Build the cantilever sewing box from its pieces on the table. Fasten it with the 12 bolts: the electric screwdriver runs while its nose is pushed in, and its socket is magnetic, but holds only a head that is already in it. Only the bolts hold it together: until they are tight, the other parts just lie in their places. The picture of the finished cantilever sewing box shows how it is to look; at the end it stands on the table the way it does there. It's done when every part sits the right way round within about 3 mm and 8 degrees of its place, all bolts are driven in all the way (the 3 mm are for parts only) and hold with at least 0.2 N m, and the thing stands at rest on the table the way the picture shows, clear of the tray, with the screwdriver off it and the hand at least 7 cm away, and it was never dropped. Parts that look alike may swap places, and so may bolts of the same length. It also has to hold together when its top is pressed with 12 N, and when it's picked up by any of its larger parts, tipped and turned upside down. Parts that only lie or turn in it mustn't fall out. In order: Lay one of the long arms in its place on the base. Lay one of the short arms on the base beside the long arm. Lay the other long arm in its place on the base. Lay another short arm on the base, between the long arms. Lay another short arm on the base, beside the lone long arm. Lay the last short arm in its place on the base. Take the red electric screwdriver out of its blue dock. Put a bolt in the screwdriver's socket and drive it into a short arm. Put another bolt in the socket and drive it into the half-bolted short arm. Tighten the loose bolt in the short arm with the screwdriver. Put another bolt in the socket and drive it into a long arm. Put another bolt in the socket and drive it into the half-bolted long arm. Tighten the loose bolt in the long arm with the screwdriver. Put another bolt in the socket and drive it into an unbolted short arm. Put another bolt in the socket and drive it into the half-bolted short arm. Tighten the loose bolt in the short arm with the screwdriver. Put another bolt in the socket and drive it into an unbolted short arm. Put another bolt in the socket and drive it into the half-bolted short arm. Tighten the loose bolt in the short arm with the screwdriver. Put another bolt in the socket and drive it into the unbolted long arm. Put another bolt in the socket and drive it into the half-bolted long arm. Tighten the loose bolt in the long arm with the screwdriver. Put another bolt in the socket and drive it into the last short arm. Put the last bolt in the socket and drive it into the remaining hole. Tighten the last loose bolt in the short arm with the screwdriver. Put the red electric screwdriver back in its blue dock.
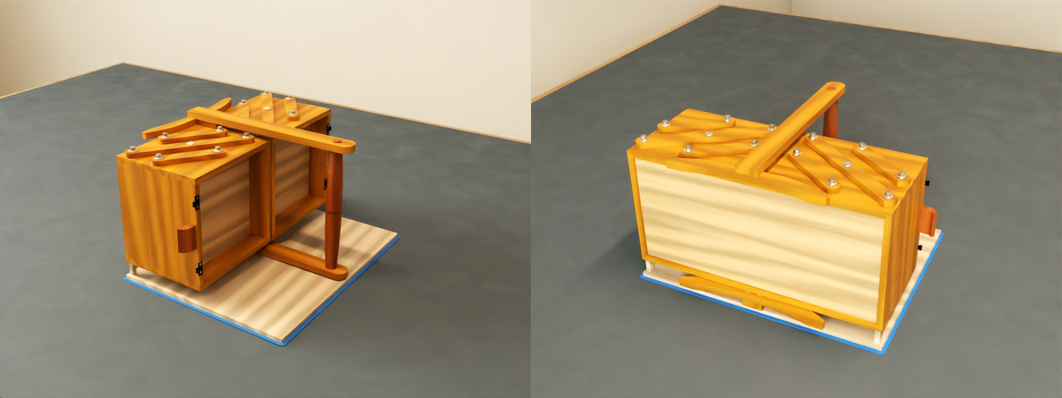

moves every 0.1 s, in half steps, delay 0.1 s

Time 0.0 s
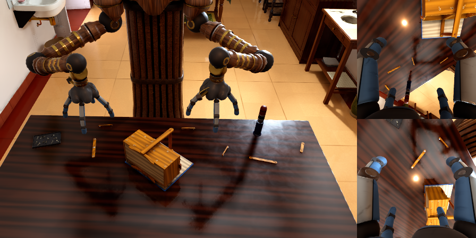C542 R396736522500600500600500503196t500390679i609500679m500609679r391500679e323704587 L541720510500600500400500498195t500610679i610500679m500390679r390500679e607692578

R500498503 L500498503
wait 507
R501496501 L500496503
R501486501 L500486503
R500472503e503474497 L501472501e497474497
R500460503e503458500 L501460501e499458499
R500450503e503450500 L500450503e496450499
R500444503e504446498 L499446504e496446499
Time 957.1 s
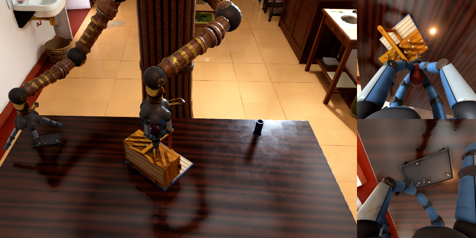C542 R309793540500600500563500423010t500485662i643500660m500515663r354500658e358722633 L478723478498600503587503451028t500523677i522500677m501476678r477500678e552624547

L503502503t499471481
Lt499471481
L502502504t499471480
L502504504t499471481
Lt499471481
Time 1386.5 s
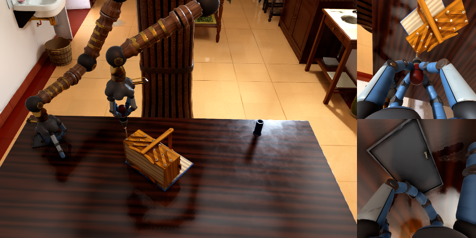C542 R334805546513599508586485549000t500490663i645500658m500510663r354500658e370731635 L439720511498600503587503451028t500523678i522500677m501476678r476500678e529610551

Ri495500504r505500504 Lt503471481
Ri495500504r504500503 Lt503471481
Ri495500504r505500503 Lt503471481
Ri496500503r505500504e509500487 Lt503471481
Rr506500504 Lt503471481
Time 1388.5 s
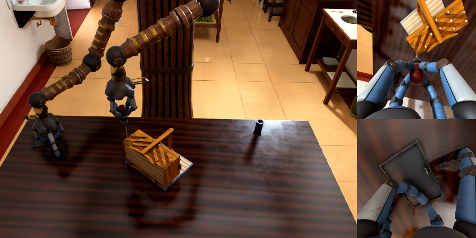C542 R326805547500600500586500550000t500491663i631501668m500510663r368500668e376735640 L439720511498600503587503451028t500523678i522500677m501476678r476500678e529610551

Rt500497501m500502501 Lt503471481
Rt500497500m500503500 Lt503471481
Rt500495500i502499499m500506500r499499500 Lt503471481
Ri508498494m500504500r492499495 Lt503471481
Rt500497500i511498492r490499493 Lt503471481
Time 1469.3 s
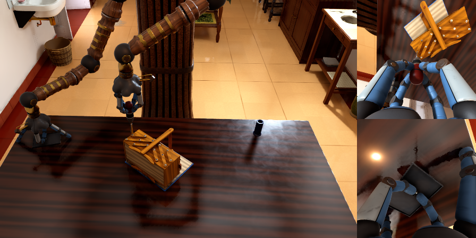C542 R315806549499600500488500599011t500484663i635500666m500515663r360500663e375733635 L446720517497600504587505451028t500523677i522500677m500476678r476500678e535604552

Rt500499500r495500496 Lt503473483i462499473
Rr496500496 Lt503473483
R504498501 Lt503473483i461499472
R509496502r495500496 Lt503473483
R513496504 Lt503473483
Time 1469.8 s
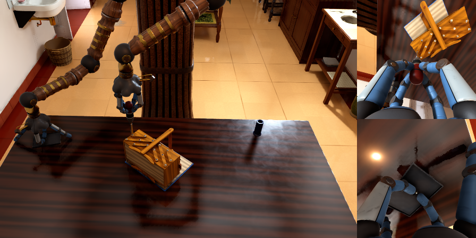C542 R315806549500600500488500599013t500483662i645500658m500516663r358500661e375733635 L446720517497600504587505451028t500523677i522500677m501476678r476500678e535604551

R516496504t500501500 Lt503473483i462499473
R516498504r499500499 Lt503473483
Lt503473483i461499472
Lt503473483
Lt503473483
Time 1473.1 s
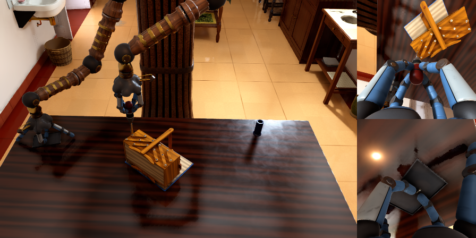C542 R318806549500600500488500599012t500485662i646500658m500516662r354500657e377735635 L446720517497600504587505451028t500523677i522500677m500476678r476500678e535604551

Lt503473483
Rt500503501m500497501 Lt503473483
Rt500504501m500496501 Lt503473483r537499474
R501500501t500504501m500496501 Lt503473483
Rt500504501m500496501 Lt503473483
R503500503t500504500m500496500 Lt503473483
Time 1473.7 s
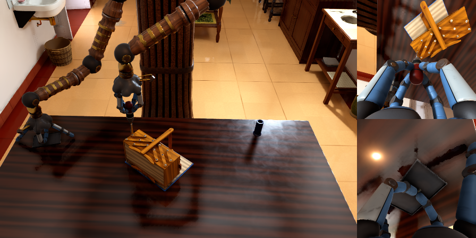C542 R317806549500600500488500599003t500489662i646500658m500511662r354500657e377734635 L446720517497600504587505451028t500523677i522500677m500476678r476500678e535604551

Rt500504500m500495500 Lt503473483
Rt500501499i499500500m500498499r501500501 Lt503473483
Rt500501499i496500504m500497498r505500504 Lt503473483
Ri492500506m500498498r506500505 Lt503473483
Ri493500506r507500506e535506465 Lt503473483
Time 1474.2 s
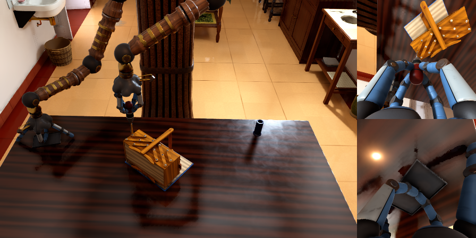C542 R317806549500600500488500599000t500492662i643500660m500508662r357500660e377734635 L446720517497600504587505451028t500523677i522500677m500476678r476500678e535604551

Ri493500505r508500506 Lt503473483
Rt500502499i494500504 Lt503473483
Ri495500503 Lt503473483
Ri496500503r504500503 Lt503473483
Lt503473483
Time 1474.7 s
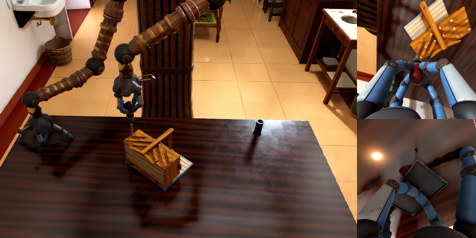C542 R318806549500600500488500599000t500493662i634500666m500508662r364500666e382736632 L446720517497600504587505451028t500523677i522500677m500476678r476500678e535604551

Lt503473483
Lt503473483
Rr503500502 Lt503473483
Lt503473483
Lt503473483
Lt503473483
Rr504500502 Lt503473483
Lt503473483
Lt503473483
Lt503473483
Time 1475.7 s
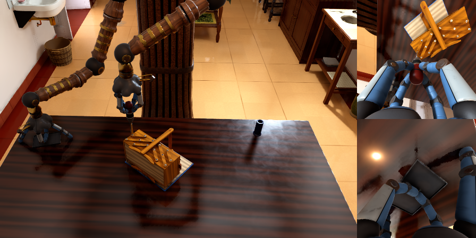C542 R318806549500600500487500599000t500493662i634500667m500508662r365500666e382736632 L446720517497600504587505451028t500523677i522500677m500476678r476500678e535604551

Lt503473483
Lt503473483
Lt503473483
Lt503473483
Lt503473483
Lt503473483
Lt503473483
Lt503473483
Lt503473483
Lt503473483
Lt503473483
Lt503473483
Lt503473483
Rm500498499 Lt503473483
Lt503473483
Lt503473483
Lt503473483m501542469
Lt503473483
Ri498500501m500496498r502500502 Lt503473483
R503488503t500507494m500489491 L500488503499496501500t503473483i462500473
R504474501500498500500t500514488i495500503m500480482r505500504 L497478503499492504500t503473483
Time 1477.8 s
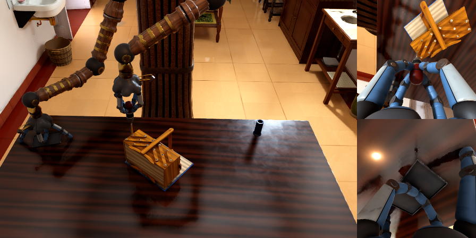C542 R318806549500600500488500599000t500493662i634500667m500508662r365500666e382736632 L446720517497600504587505452028t500523677i522500677m501476678r476500678e535604551

R511464497500490497500t500518483i492500505m500474474r508500505 L494482503499484510500t503473483
R524458489498478493500t500516486i492500505m500477478r508500505 L492494503498474517500t503473483i462499473
R537462480498464490500t500513488i492500505m500479482r507500504 L490506502497466521500t503473483e531508496
R546470474497454486500t500510491i496500502m500483486r505500502 L493510502498460526500t503473483
R548474471497450483500t500508493i500501500m500486489r501500500 L494512503501458528500t503473483
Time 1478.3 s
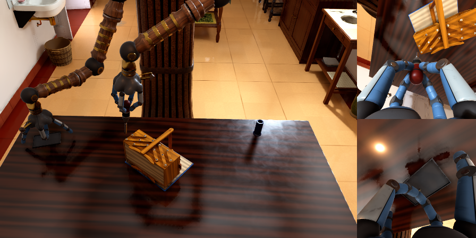C542 R324797545505600499467502594000t500494662i623500673m500508662r376500673e381735631 L442719517483599499595516473028t500523677i522500677m501476678r476500678e540602552

R547474473494448483500t500506495i504500498m500490492r497500498 L496512502503458530500t503473483r537500474
R546476477491448483500t500503497i507500496m500494496r493500496 L496512504504458531500t503473483
R543476477489448482500t500502498i508500495m500496497r491500495e477482487 L497514506507460531500t503473483e519490504
R542476479487448482500i508500494r491500495 L496514507510462531500t503473483e483462512
R537478480487450482500i507500495r493500496 L496514504511462532500t503473483
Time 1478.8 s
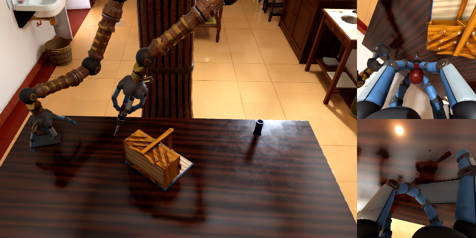C542 R337790538521598499427516566000t500493662i630500669m500508662r369500669e378733627 L440724517458591492590542512028t500523677i522500677m501476678r476500678e549599553

R537478480484450482500i506500496r496500497 L496512502513462533500t503473483
R539478479482450484500r498500498 L499514501513462533500t503473483
R540480480481450482500r498500498 L500514500514466532500t503473483i461499472
R537480480480450484500i501500499 L499512501515470531500t503473483
R537480480477452484500 L496510502514476526500t503473483i462499473e550566478
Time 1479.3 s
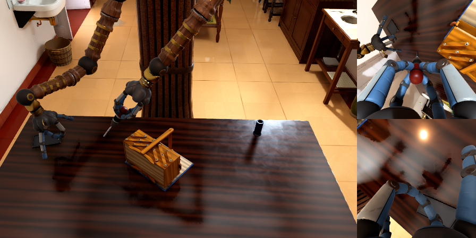C542 R347785532537593498409537520000t500493662i637500664m500507662r363500665e374729624 L437728517437576485564562546028t500523677i522500677m501476678r476500678e545594554

R539480482477454484500 L492506503511480524500t503473483
R536478482475454485500 L492504503509484519500t503473483i461499472
R536478482474454484500m500497498e482486484 L489502503508488515500t503473483m500543469
R536480482471456484500 L487502502505494510500t503473483
R535480480470456483500 L487498502t503473483
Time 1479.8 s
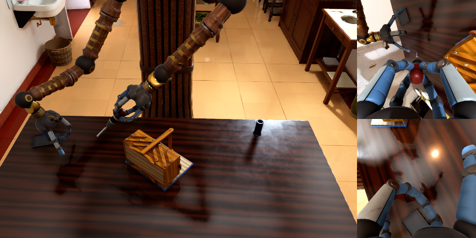C542 R358780526551586497418548469000t500493662i638500664m500507662r362500664e371727621 L434730516428566481544566561028t500523677i522500677m501476678r476500678e555607551

R537480480468456484500 L492496503500500503500t503473483
R539480482467458486500 Lt503473483
R539480482467460486500 Lt503473483
R540478480465460484500 Lt503473483
R539478479464462486500 Lt503473483
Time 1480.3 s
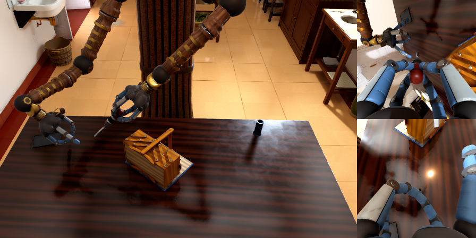C542 R369775520565576496447541426000t500493662i638500664m500507662r362500664e370724617 L432730516427565481543566562028t500523677i522500677m500476678r476500678e555610550

R539480479464464486500 Lt503473483
R543478477461464486500 Lt503473483
R546478477458464486500 Lt503473483
R546476477460466487500 Lt503473483
R546476477463470487500 Lt503473483
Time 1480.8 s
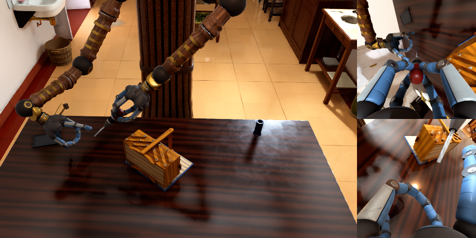C542 R381769513576565495483513402000t500493662i638500664m500507662r362500664e371722612 L432730516427565481543566562028t500523677i522500677m500476678r476500678e555610550

R544476478466476487500e501488479 Lt503473483
R543480480468478490500 Lt503473483e506514497
R540490486473482491500 Lt503473483
R539500490479488494500 Lt503473483
R531506496487494496500 Lt503473483
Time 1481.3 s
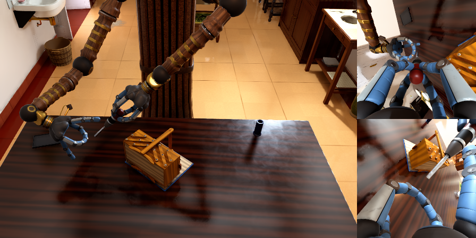C542 R392765507583555495505484401000t500493662i638500664m500507662r362500664e373721608 L432730516427565481543566562028t500523677i522500677m500476678r476500678e555610550

R523506499 Lt503473483
R514504502 Lt503473483
Lt503473483
R501498501 Lt503473483
Lt503473483
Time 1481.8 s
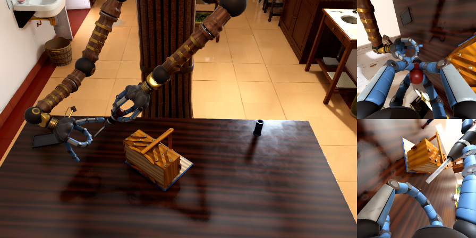C542 R396766506584554494506481402000t500493662i638500664m500507662r362500664e375722608 L432730516427565481543566562028t500523677i522500677m500476678r476500678e555610550

Lt503473483
Lt503473483
Lt503473483
Lt503473483
Lt503473483
Lt503473483
Lt503473483
Lt503473483
Lt503473483
Lt503473483
Lt503473483
Lt503473483
Lt503473483
Lt503473483
Lt503473483
Lt503473483
Lt503473483
Lt503473483
Lt503473483
Lt503473483
Lt503473483
Lt503473483
Lt503473483
Lt503473483
Lt503473483
Lt503473483
Lt503473483
Lt503473483
Lt503473483
Lt503473483
Lt503473483
Lt503473483
Lt503473483
Lt503473483
Lt503473483
Lt503473483
Lt503473483
Lt503473483
Lt503473483
L501498501t503473483
L496504499t503473483
L491508498t503473483
L489510498t503473483e495530493
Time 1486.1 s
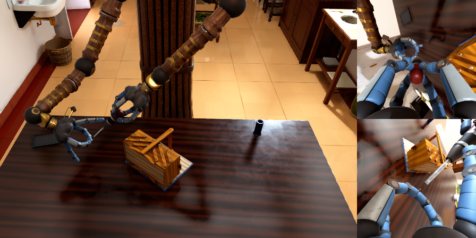C542 R396766506584554494506481402000t500493662i638500664m500507662r362500664e375722608 L431731516427565481543566562028t500523677i522500677m500476678r476500678e555611550

L491510498t503473483
L494506500t503473483
R503496503 L497504503t503473483
Lt503473483
Lt503473483
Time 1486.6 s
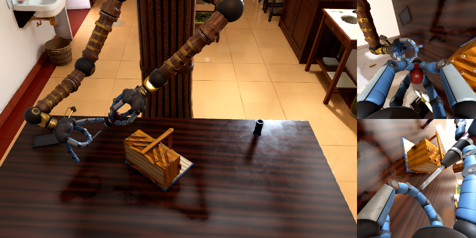C542 R396766506584554494506481402000t500493662i638500664m500507662r362500664e375722608 L429734515427565481543566562028t500523677i522500677m500476678r476500678e553615549

Lt503473483
Lt503473483
L501496501t503473483
Lt503473483
Lt503473483
Lt503473483
Lt503473483
Lt503473483
Lt503473483
Lt503473483
Lt503473483
Lt503473483
Lt503473483
Lt503473483
Lt503473483
Lt503473483
Lt503473483
Lt503473483
Lt503473483
Lt503473483
Lt503473483
Lt503473483
Lt503473483
Lt503473483
Lt503473483
Lt503473483
Lt503473483
Lt503473483
L500498503t503473483e503516497
Rm499497498 L497500503t503473483
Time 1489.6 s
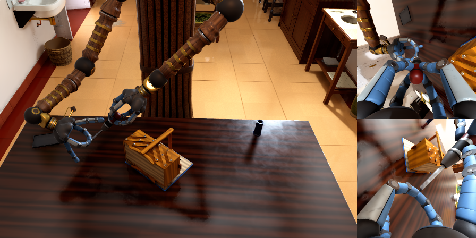C542 R396766506584554494506481402000t500493662i638500664m500507662r362500664e375722608 L428734515427565481543566562028t500523677i522500677m500476678r476500678e553615549

L499500501t503473483
L499500501t503473483e501518499
Rm500497498 L501498501490510499500t503473483
L503498503479520497500t503473483e506516497
L503496500474524495500t503473483e503512497
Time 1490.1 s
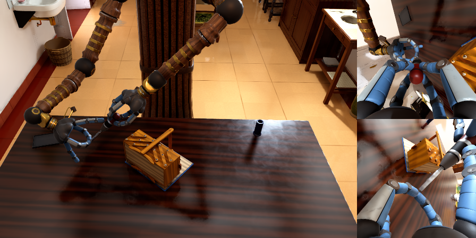C542 R396766506584554494506481402000t500493662i638500664m498507662r362500664e375723608 L427735514427565481545567559028t500523677i522500677m500476678r476500678e553617549

L503498503473524494500t503473483e503514497
Rm502497498 L503498503474524493500t503473483
L501496501476524494500t503473483
L504498501474526495500t503473483
L504496501474526495500t503473483
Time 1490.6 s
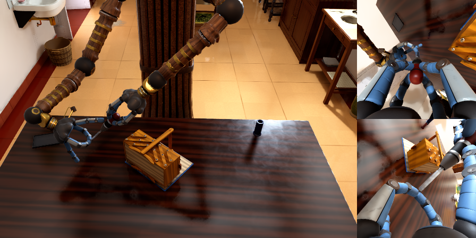C542 R396766506584554494506481402000t500493662i638500664m499507662r362500664e375722608 L427735514427566482560575528028t500523677i522500677m500476678r476500678e553617548

Rm501497498 L503496500474524495500t503473483
L501496501474524495500t503473483
L501496501476524494500t503473483
L501496501476524494500t503473483
L501496501474524495500t503473483
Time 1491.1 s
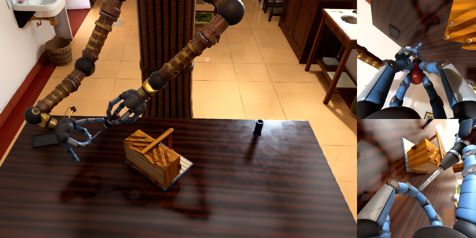C542 R396766506584554494506481402000t500493662i638500664m500507662r362500664e375722608 L428735514426566484567574494028t500523677i522500677m500476678r476500678e554618548

L501496501474524495500t503473483
L501496501473524494500t503473483
L501496501473524494500t503473483i462499473
L500496503476524494500t503473483r538499473
L502496504477524495500t503473483
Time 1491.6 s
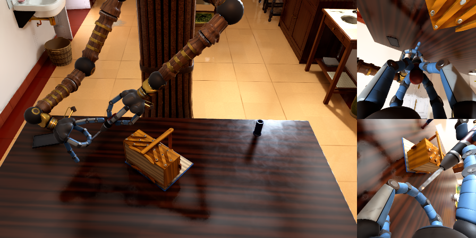C542 R396766506584554494506481402000t500493662i638500664m500507662r362500664e375722608 L428734513427566485566564461028t500523677i522500677m500476678r476500678e553617548

L503496503484516496500t503473483
Rt500503497m500496497 Lt503473483
Rt500504497i499500501m500495497r501500501 L501496501499500501500t503473483
Ri498500502m500494496 L502498504t503473483
Rt500505496r502500502 Lt503473483
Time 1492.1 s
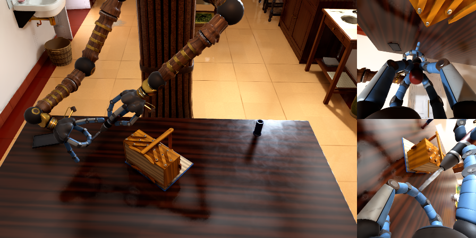C542 R396766506584554494506481402000t500493662i638500664m500507662r362500664e375722608 L427734513427567486562557446028t500523677i522500677m501476678r476500678e553618548

Ri498500502m500493495r502500502 Lt503473483
Rt500506495i498500502m500492494r503500502 Lt503473483
Ri497500502r501500501 Lt503473483
Ri499500500m501491493r501500500 Lt503473483
Rt500507494m501490492r501500501 Lt503473483
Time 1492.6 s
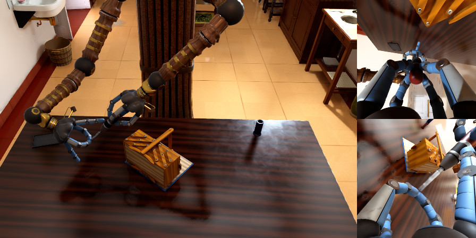C542 R396766506584554494506481402000t500493662i635500667m500507662r365500667e375722608 L427735513427567486562557446028t500523677i522500677m501476678r476500678e553618548

Rt500508493i498500501m501489491r501500500 Lt503473483
Ri497500502r503500502 Lt503473483
Rt500509493i496500503m501488490r502500501 Lt503473483
Rt500509492m501487489r503500502 Lt503473483
Ri497500502r503500502 Lt503473483
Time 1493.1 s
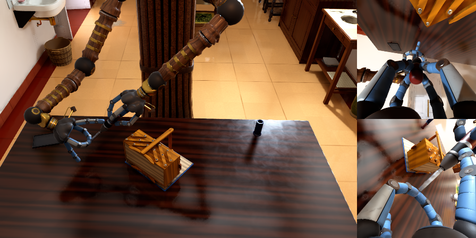C542 R396766506584554494506481402000t500493662i632500668m500507662r368500668e375722608 L427735513427567486562557446028t500523677i522500677m501476678r476500678e553618548

Rt500509492r503500502 Lt503473483
Lt503473483
Rr502500501 Lt503473483
Rm501486489 Lt503473483
Ri497500502 L500496503509492502500t503473483
L500498503517482505500t503473483
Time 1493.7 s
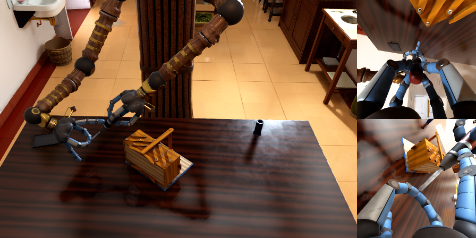C542 R396766506584554494506481402000t500493662i631500669m500507662r372500671e375722608 L427735513427567486563558447028t500523677i522500677m501476678r476500678e553618548

Rm501488491 L502498504521478506500t503473483
Rt500507494i499500501m501491493r499500499 L502498504524476506500t503473483i463498474m499543468
Ri500499500r498500499 L502498504526474507500t503473483
Rm501490492 L502498504526476507500t503473483
Rt500505496i500499499m501494495r498500499 L502498504524476506500t503473483i462498472
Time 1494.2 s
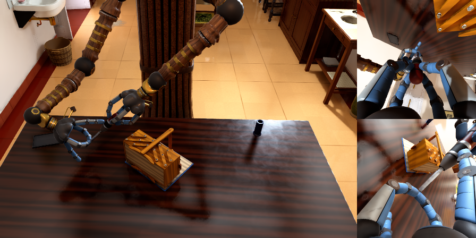C542 R396766506584554494506481402000t500493662i631501669m499507662r370500670e375722608 L427735514426566485568570477028t500523677i522500677m501476678r476500678e553618548

Rt500502498i502500498m501498498r497500498 L502498504524476506500t503473483i461498472m499542469
Ri505500497r495500497 L500498506520482505500t503473483
R503498503i504500498 L502498504513488504500t503473483
Rt500501499i499500500m501499499r501500500 L501498501506494503500t503473483
Rt500499500i496500502m500500501r504500503 Lt503473483
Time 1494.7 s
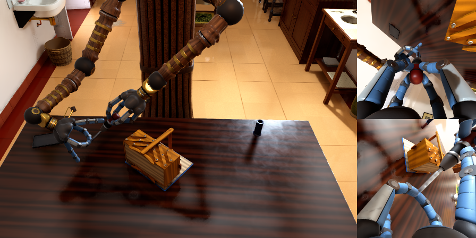C542 R396766506584554494506481402000t500494662i635500666m499507662r365500667e375722608 L427735514426566484566575502028t500523677i522500677m500476678r476500678e553618548

Rm500501500 Lt503473483m500543468
Rt500498500i499500501m500502500r502500501 Lt503473483
Rt500497500m500503499 Lt503473483
Rt500495500i501500499m500505500r499500499 Lt503473483
Rt500495500i508500495m500505500r491500494 Lt503473483
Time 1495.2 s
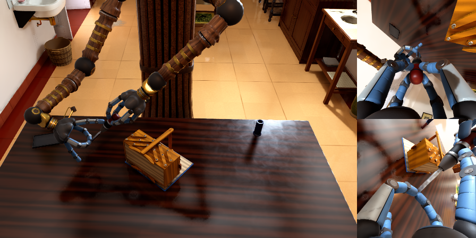C542 R396766506584554494506481402000t500490662i631500668m499510662r370500670e375722608 L427735514427566484567575502028t500523677i522499677m500476678r476500678e553618548

Ri511500492m501504501r488500491 Lt503473483
Rt500498501i510500492r489500492 Lt503473483
Ri506500495r493500494 Lt503473483
Ri504500496r496500496 Lt503473483i461499472
R502496504r497500498 Lt503473483
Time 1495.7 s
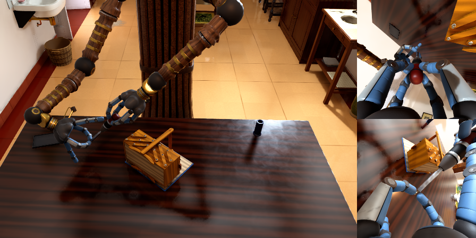C542 R396766506584554494506481402009t500486663i644500659m500514663r356500660e375722608 L427735514426566484566575502028t500523677i522499677m500476678r476500678e553618548

R492490506i502500499 Lt503473483
R482482508 L504496504t503473483
R484470523493494507500 L517492505t503473483
R492462544486488515500 L533488506t503473483
R504458564481484523500e489528556 L541474505497504492500t503473483
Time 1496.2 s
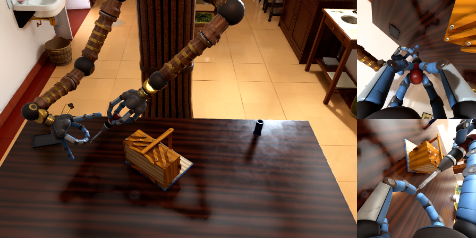C542 R393762509582557495509477403009t500486663i646500657m500514663r354500658e374722610 L429735514427566484567575502028t500523677i522500677m500476678r476500678e554618548

R513456575477478531500 L540458507495512479500t503473483
R516454577474472534500e485518560 L528442505493518469500t503473483
R516456574476468535500e465500558 L519434504491520462500t503473483e429388532
R514460573477466536500e448486553 L521436503493524458500t503473483
R517460570480464536500e434474548 L530444503494526456500t503473483e459438527
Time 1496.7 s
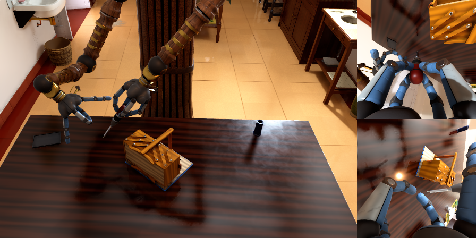C542 R395751529561579495540463416009t500486663i646500657m500514663r354500658e371729628 L438723515443582489582556487028t500523677i522500677m500476678r476500678e547595554

R520462570483462536500e419458540 L541454503496526458500t503473483e481470515
R521462569486460536500e406438533 L550462502497526459500t503473483e494494503
R520462570489460536500e398418522 L551470501500526462500t503473483e503512494
R517462570493460534500e414422510 L547474502502524466500t503473483e502522489
R517462570496460531500e428424499 L545478504502522469500t503473483e504526487
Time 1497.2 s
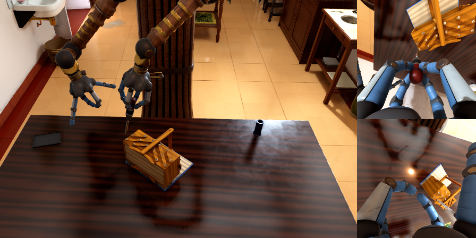C542 R398741547531595497577473442009t500486663i646500657m500514663r354500658e350717641 L451713516476597497591522465028t500523677i522500677m500476678r476500678e543584559

R518460571497462530500e423406489 L544480505503520473500t503473483e504526487
R515462569498466528500e420390480 L540492504503516479500t503473483e504532484
R515466563500470524500e430386473 L531508504502512483500t503473483e504542481
R513478553502476518500e447398472 L520516502501506490500t503473483e501544482
R512492543505482513500e462416476 L507516501501502496500t503473483e501538484
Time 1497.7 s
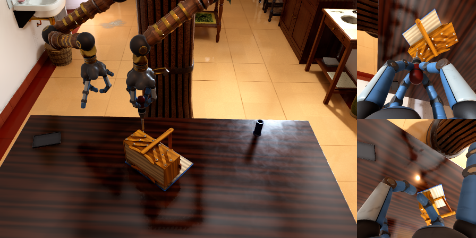C542 R401732565505600498595495471009t500486663i646500657m500514663r354500658e329692639 L461712517496600502587504451028t500523677i522500677m500476678r476500678e546591556

R508506527503490506500e477442484 L501510501t503473483m500542469
R505514513501496501500e487466493 Lt503473483
R502512507 Lt503473483
Lt503473483
Lt503473483
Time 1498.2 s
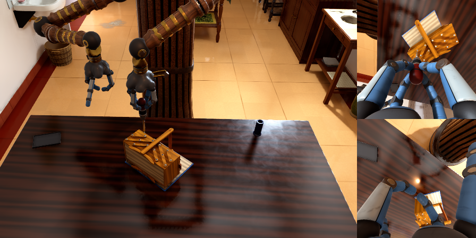C542 R402735570500600500597500477009t500486663i646500657m500514663r354500658e323678637 L461715516497600503587504451028t500523677i522500677m500476678r476500678e547595554

Lt503473483
Lt503473483
Lt503473483
L503496503t503473483
Lt503473483
Lt503473483
Lt503473483
Lt503473483
Lt503473483
Lt503473483
Lt503473483
Lt503473483
Lt503473483i462500472
Lt503473483
